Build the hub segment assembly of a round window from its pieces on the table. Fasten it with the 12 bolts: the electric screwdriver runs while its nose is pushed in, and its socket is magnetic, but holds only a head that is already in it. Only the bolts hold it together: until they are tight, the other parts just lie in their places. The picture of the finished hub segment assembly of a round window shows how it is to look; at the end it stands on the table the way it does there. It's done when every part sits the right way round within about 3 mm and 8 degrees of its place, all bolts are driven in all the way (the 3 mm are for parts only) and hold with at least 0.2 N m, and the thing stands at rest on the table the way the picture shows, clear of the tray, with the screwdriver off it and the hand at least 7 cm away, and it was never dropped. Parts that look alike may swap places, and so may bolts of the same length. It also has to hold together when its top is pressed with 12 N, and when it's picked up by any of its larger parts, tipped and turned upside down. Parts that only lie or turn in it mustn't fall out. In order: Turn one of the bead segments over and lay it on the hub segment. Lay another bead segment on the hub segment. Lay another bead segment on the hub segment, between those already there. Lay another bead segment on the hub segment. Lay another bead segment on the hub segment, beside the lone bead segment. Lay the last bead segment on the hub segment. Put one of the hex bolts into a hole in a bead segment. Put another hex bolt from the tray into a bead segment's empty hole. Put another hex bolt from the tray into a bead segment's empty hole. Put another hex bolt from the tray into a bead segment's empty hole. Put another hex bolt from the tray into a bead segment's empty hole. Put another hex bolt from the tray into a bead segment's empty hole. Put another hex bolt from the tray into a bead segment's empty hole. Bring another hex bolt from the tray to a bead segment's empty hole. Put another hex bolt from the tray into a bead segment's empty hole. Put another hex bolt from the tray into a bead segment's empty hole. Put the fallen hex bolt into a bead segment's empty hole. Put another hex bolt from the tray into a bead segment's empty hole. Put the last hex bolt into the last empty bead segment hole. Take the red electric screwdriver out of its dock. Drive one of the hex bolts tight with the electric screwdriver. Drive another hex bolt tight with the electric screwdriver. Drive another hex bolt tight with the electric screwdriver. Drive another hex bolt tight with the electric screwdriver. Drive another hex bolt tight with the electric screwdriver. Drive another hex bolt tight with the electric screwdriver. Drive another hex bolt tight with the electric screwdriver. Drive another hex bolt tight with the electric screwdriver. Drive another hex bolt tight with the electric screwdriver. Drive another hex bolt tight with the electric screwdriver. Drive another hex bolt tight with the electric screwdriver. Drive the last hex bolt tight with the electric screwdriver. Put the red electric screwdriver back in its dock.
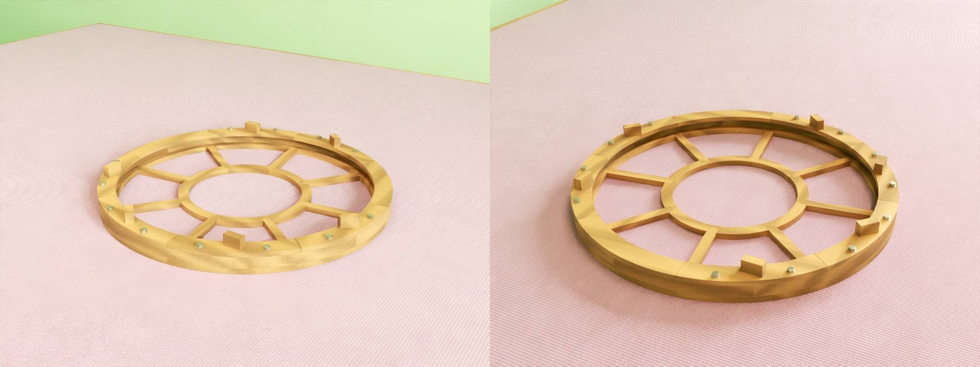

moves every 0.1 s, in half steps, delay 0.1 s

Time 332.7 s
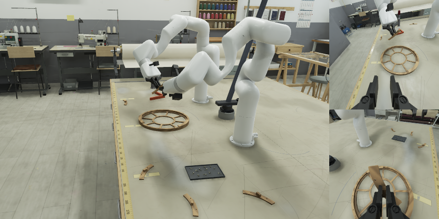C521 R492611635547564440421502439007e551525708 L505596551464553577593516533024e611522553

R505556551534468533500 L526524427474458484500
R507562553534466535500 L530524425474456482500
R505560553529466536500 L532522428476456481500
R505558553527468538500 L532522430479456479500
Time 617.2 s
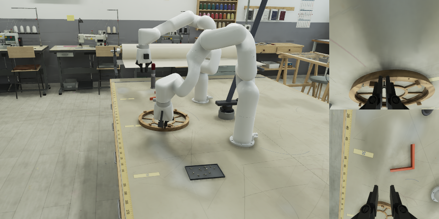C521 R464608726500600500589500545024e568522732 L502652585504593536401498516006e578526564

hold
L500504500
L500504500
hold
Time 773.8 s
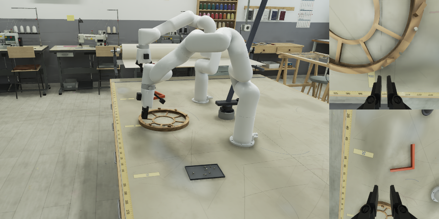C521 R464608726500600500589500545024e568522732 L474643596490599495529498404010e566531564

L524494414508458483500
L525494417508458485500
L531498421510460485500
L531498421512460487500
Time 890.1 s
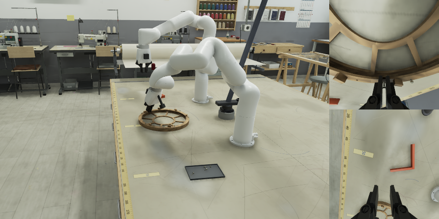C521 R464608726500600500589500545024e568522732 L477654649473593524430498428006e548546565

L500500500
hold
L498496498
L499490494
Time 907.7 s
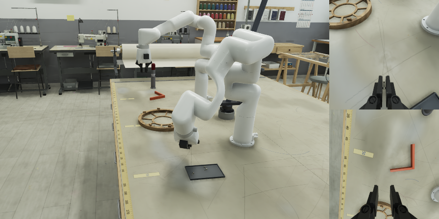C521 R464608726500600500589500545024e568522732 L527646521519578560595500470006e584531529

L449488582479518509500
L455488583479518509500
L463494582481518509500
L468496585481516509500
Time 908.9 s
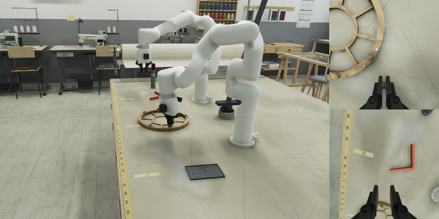C521 R464608726500600500589500545024e568522732 L510643577513598516577500437006e589522561

L512500592486516514500
L519498595486516514500
L522500588486516516500
L528504593486518516500
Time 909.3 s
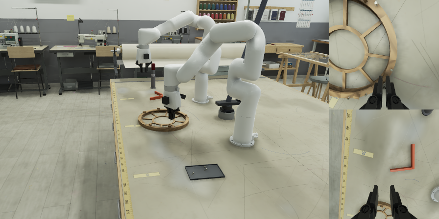C521 R464608726500600500589500545024e568522732 L513643597504600504569500428006e593522566

L530504589488518517500
L536502590488518517500
L541504584488516517500
L543506584489516519500
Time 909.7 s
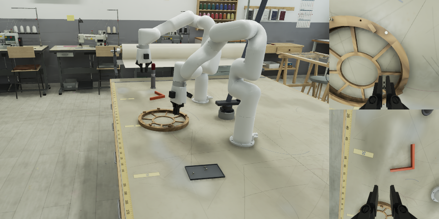C521 R464608726500600500589500545024e568522732 L520643616491599494559500419006e595522570

L548510579489518519500
L550512575489518519500e452506485
L549514567489516519500
L544514560492516517500
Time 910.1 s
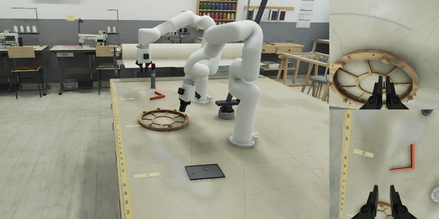C521 R464608726500600500589500545024e568522732 L531646632477597488549501413006e590523569

L542518550492516515500
L532518533494510513500
L520518517
L511514510500502502500
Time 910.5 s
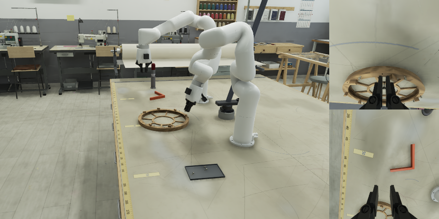C521 R464608726500600500589500545024e568522732 L539649641466593486540501408006e580526570

L501508504
L501504504
hold
hold
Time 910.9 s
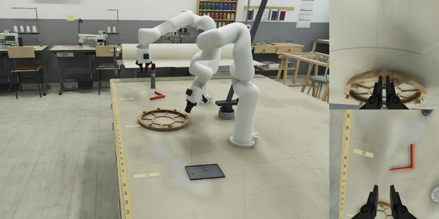C521 R464608726500600500589500545024e568522732 L539651642466593486540501408006e577527571

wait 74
L498502500
L498506502
L498506502
L498506500
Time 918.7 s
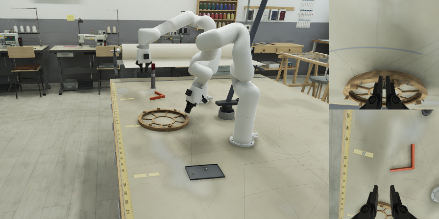C521 R464608726500600500589500545024e568522732 L539652642466593486540501408006e576527572

L498506500
hold
L500502502
L500502500
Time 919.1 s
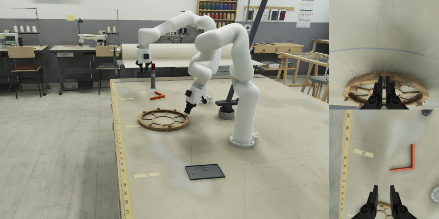C521 R464608726500600500589500545024e568522732 L538653643466593486540501408006e574528572

hold
L502502500
hold
L500502498
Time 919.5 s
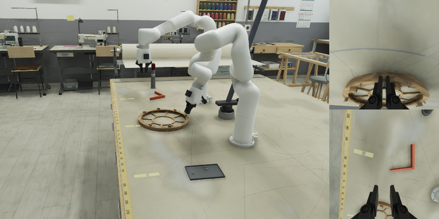C521 R464608726500600500589500545024e568522732 L539653643466593486540501408006e574528572

L500502498
hold
L500504498
hold
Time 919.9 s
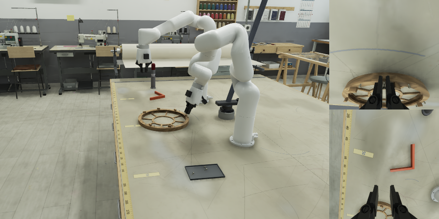C521 R464608726500600500589500545024e568522732 L539653643466593486540501408006e574528572

L500500500
hold
hold
hold
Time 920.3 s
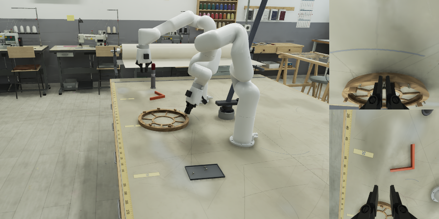C521 R464608726500600500589500545024e568522732 L539653642466593486540501408006e574528572

hold
hold
hold
hold
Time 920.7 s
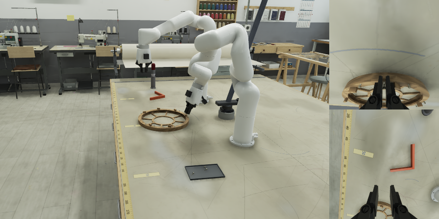C521 R464608726500600500589500545024e568522732 L539653643466593486540501408006e574528572

hold
hold
hold
hold
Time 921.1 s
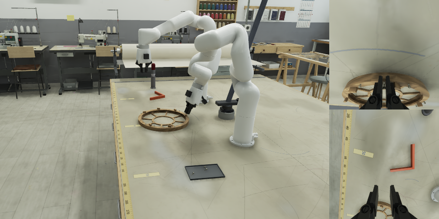C521 R464608726500600500589500545024e568522732 L539653643466593486540501408006e574528572

hold
hold
hold
hold
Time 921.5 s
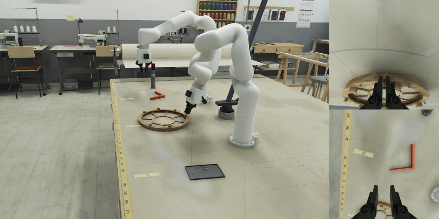C521 R464608726500600500589500545024e568522732 L539653643466593486540501408006e574528572

hold
hold
hold
hold
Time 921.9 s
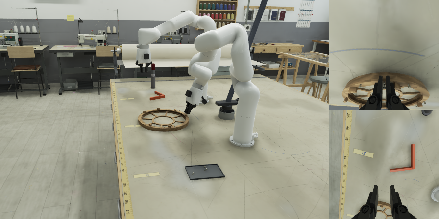C521 R464608726500600500589500545024e568522732 L539653643466593486540501408006e574528572

hold
hold
L500498498
hold
L500500500
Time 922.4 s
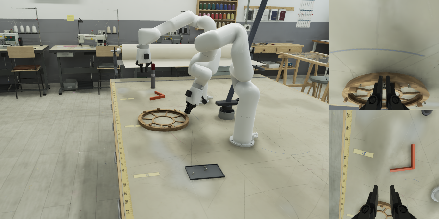C521 R464608726500600500589500545024e568522732 L539653642466593486540501408006e574528572

hold
L500502502
hold
hold
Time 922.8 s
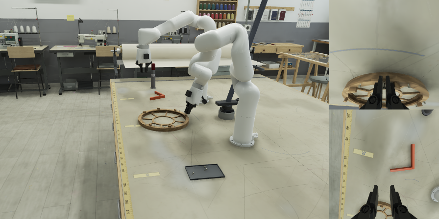C521 R464608726500600500589500545024e568522732 L539653643466593486540501408006e574528572

L500500498
hold
L502500500
L502500502
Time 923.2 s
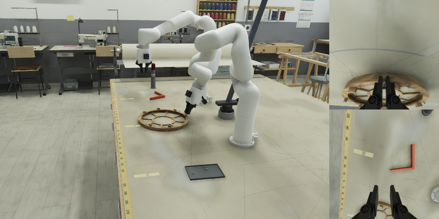C521 R464608726500600500589500545024e568522732 L539653642466593486540501408006e574528572

hold
L500500502
L498500502
L498502500
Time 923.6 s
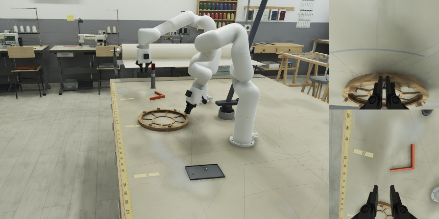C521 R464608726500600500589500545024e568522732 L539653643466593486540501408006e574528572

hold
hold
L501504496
L501508496
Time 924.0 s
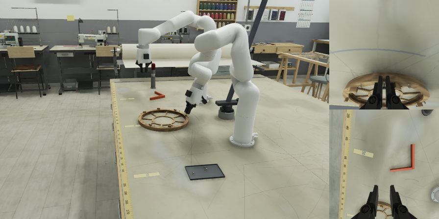C521 R464608726500600500589500545024e568522732 L539653643466593486540501408006e574528572

hold
L500500500
L500500498
hold
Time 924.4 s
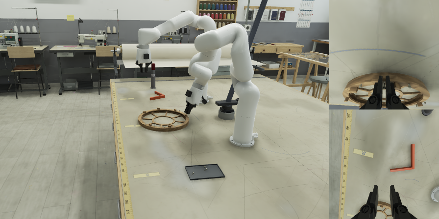C521 R464608726500600500589500545024e568522732 L539653643466593486540501408006e574528572

hold
hold
hold
hold
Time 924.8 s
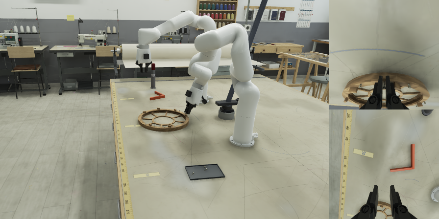C521 R464608726500600500589500545024e568522732 L539653643466593486540501408006e574528572

hold
hold
hold
hold
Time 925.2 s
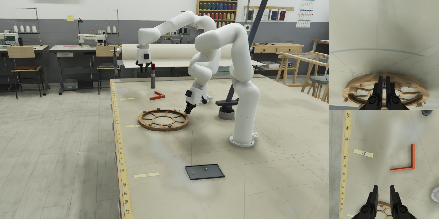C521 R464608726500600500589500545024e568522732 L539653643466593486540501408006e574528572

hold
hold
hold
hold
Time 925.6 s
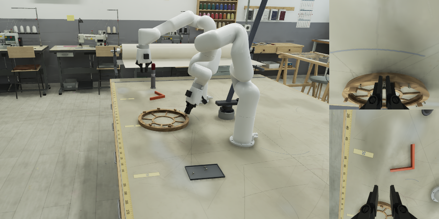C521 R464608726500600500589500545024e568522732 L539653643466593486540501408006e574528572

hold
hold
hold
hold
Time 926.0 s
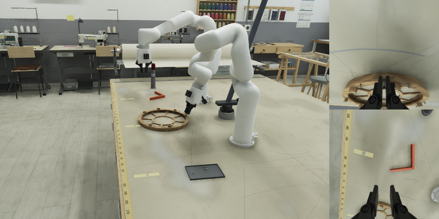C521 R464608726500600500589500545024e568522732 L539653643466593486540501408006e574528572

hold
hold
L500498498
L498496498
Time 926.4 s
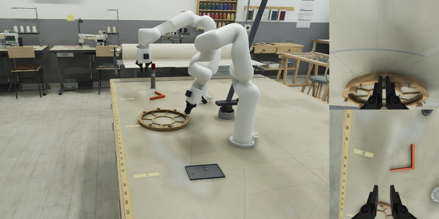C521 R464608726500600500589500545024e568522732 L539653643466593486540501408006e574528572

L498494500
L500496500
hold
hold
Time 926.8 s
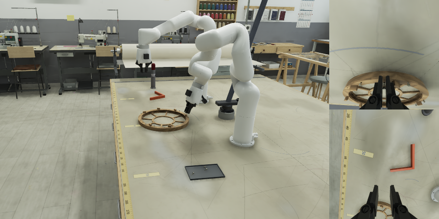C521 R464608726500600500589500545024e568522732 L539652642466593486540501408006e575528572

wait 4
L500498500
hold
hold
hold
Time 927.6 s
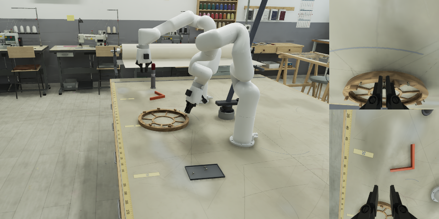C521 R464608726500600500589500545024e568522732 L539652642466593486540501408006e575527572

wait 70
L500502500
L500504500
L500504500
hold
hold
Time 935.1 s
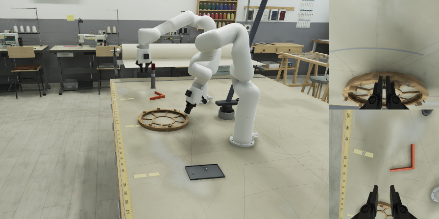C521 R464608726500600500589500545024e568522732 L539653642466593486540501408006e574528572

L500502502
hold
L500502500
L500502498
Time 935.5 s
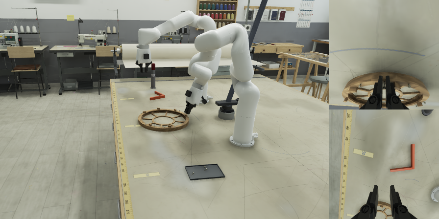C521 R464608726500600500589500545024e568522732 L539653643466593486540501408006e574528572

hold
L500502500
hold
hold
